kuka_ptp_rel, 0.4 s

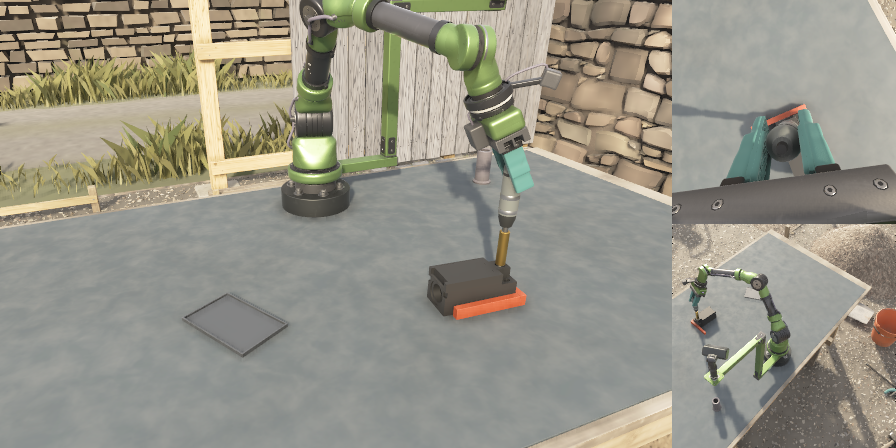R joints 16 36 38 74 -20 74 101, 514 157 217, 13 42 -90, 95 -30 0, 30. Camera 1104 -386 493, -84 33 -43, 37 93 -1

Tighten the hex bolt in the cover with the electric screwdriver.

PTP_REL {A1 -0.12, A2 0.24, A3 -0.09, A4 0.20, A5 0.10, A6 -0.52, A7 0.16}
GRIP(0.0)
